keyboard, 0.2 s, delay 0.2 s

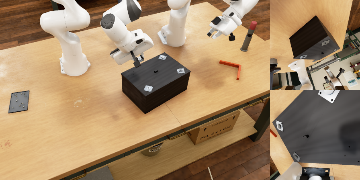R 22 754 974, 47 85 23, -85 51 -13, 20. L 408 716 1118, -69 65 -31, 7 -36 -93, 56. Camera 998, 0 71 70, 100 0 0

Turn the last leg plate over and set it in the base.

R> a11 f6 w1 k3 e2 j8 x6 L> d40 f3 w23 e3 l5
